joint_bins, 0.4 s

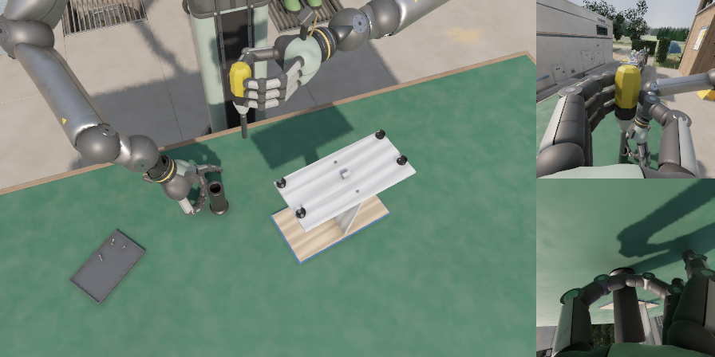R joints 5 46 -26 97 -64 -22 -55, 421 -230 785, 13 43 -89, -88 46 9, 0, tips 0 -9 128, 23 82 143, 0 6 129, -23 78 145. L joints 52 45 -88 127 10 -5 142, 432 -113 1162, 30 -95 1, -95 -30 -1, 27, tips 0 24 145, 23 -21 146, 0 -20 146, -23 -20 147. Torso joints 840. Base. Camera 863 -233 1634, -46 18 -87, 33 94 2

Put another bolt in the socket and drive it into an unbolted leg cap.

127 132 130 134 124 130 132 0 128 128 128 128 126 129 128 127 128 128 128 128 128 128 128 128 128 128 128 24 128 128 128 128 128 128 128 128 128 128 128 128 128 128 128 128
